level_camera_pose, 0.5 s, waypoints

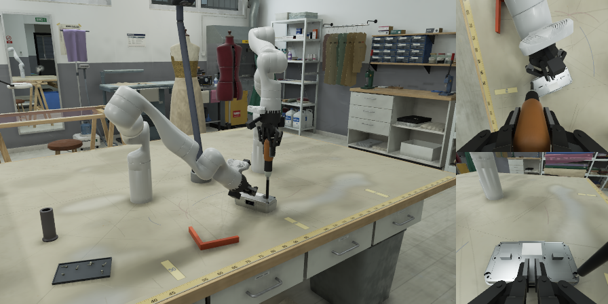R 88 526 1326, 49 57 66, 80 0 -60, 8. L 151 346 1293, -1 100 -2, -46 2 89, 36. Camera 599, 0 27 96, 100 0 0
R522632582549557566580500440008 L538586573499600498454502589036

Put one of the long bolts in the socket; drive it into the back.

R522631582549557566580500440009 L538587573500600499454501589020
